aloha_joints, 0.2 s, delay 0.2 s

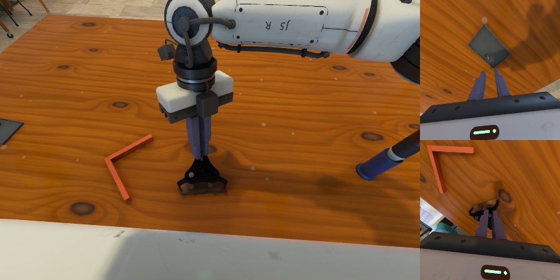R joints 94 5 -93 88 -72 90 -134, 353 41 78, -24 -2 -97, 58 -80 -13, 11. L joints 101 79 -106 59 -85 71 -156, 467 686 64, 25 9 -96, -69 71 -12, 26. Torso joints 257. Base. Head 4 57. Camera 140 5 453, 54 4 -84, 6 -100 0
[1.759, 1.371, -1.854, 1.023, -1.480, 1.240, -2.718, 0.20, 1.635, 0.091, -1.620, 1.545, -1.262, 1.578, -2.337, 0.08, 0.257, 0.000, 0.000, 0.000, 0.064, 0.994]

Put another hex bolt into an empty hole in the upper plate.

[1.758, 1.369, -1.854, 1.020, -1.479, 1.240, -2.719, 0.20, 1.646, 0.098, -1.630, 1.591, -1.303, 1.550, -2.302, 0.00, 0.257, 0.000, 0.000, 0.000, 0.064, 0.993]
